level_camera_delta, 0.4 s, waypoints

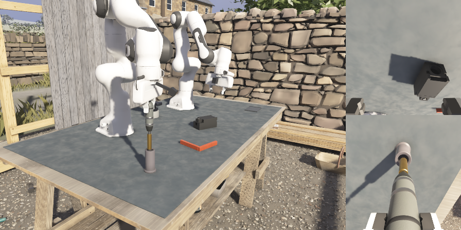R -85 234 942, 1 100 -1, -30 -1 -95, 30. L 294 301 1703, -19 97 -17, 67 1 -74, 76. Camera 490, 0 27 96, 100 -2 0

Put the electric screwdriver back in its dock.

R500507500500500500470 L500500500
